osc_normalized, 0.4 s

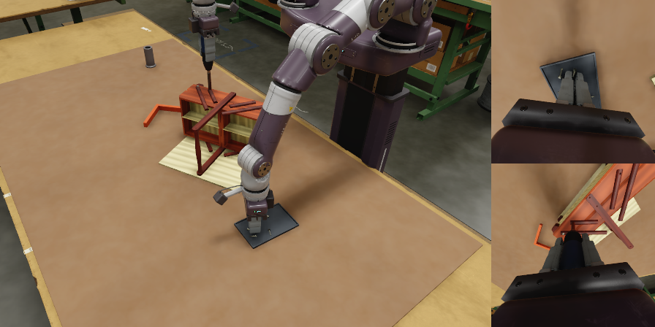R 373 -241 299, 0 0 -100, 18 98 0, 34. L 524 196 17, 0 1 -100, -50 -86 0, 8. Base. Camera 944 729 802, -45 -62 -64, -80 59 0

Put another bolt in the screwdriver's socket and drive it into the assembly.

[0.000, 0.000, 0.000, 0.000, 0.000, 0.000, 1.00, 0.003, 0.002, 0.001, 0.000, 0.000, 0.000, 0.79, 0.000, 0.000, 0.000]
